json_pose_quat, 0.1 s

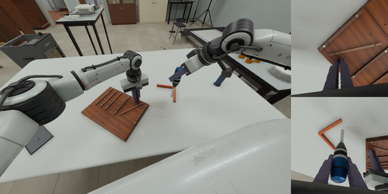R 461 -299 185, 51 18 -84, -33 94 0, 37. L 496 -99 37, 0 0 -100, -12 99 0, 6. Base. Head -20 50. Camera 143 -26 496, 60 -22 -77, -34 -94 0
{"right": {"position": [0.461, -0.299, 0.185], "rotation": [0.280, -0.160, 0.945, 0.047], "gripper": 0.037}, "left": {"position": [0.496, -0.099, 0.037], "rotation": [0.000, 0.059, -0.998, -0.001], "gripper": 0.006}, "base": [0.000, 0.000, 0.000], "head": [-0.348, 0.874]}

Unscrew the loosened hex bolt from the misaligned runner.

{"right": {"position": [0.461, -0.299, 0.187], "gripper": 0.027}, "left": {"position": [0.496, -0.100, 0.037], "rotation": [0.002, 0.286, -0.958, 0.003], "gripper": 0.000}}
